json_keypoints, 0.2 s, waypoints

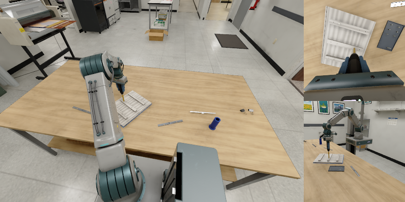R 292 -585 163, 0 1 -100, 98 -20 0, 30. Base. Head -80 47. Camera -63 72 787, 12 -67 -73, -98 -17 0
{"arm": {"points": [291.9, -586.3, 282.5, 268.2, -579.8, 162.5, 316.8, -589.4, 162.6]}, "base": [0.0, 0.0, 0.000], "head": [-1.395, 0.816]}

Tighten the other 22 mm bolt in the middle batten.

{"arm": {"points": [291.8, -586.4, 277.4, 273.2, -580.7, 157.4, 311.7, -588.7, 157.5]}, "base": [0.1, 0.0, 0.000]}
